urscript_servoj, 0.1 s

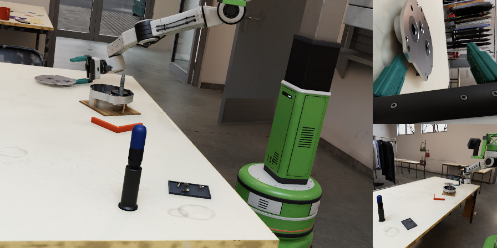R joints 24 67 104 52 -4 -97 -27, 886 -360 59, 92 34 -17, 16 6 98, 94. Torso joints 417. Base. Camera 1147 1996 553, -32 -91 -27, -94 29 17
servoj([0.4248, 1.1639, 1.8221, 0.9091, -0.0657, -1.6883, -0.4717])
rq_move(1)
set_torso([0.417])
set_base([0.000, 0.000, 0.0000])

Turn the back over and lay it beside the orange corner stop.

servoj([0.4158, 1.1664, 1.8171, 0.8912, -0.0594, -1.6613, -0.4642])
